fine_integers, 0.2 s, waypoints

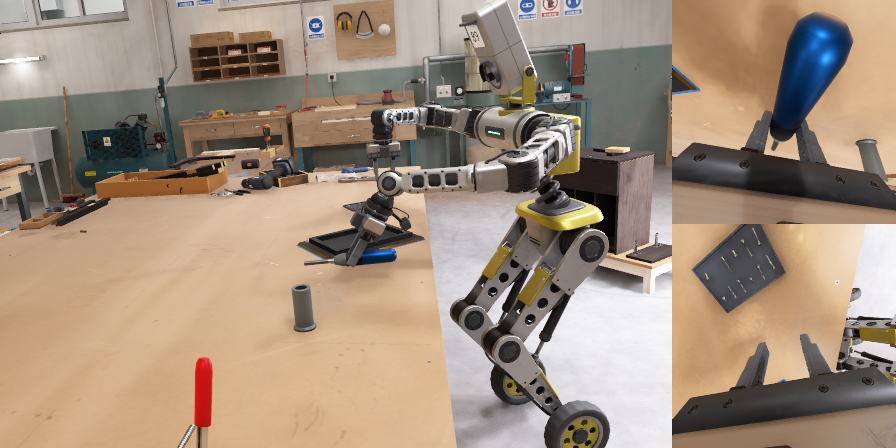R 353 -354 123, 1 0 -100, -99 14 -1, 45. L 636 276 60, 52 -9 -85, 17 99 0, 34. Base. Camera 937 1622 521, -19 -95 -26, -97 22 -8
35258,-35388,12339,-20553,23652,-136,4471,63554,27600,5988,2161,25772,-609,3444,0,0,0

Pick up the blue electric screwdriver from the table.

35236,-35399,12339,-20551,23647,-138,4471,63555,27599,9789,2153,25793,-608,2445,-6,-12,-2
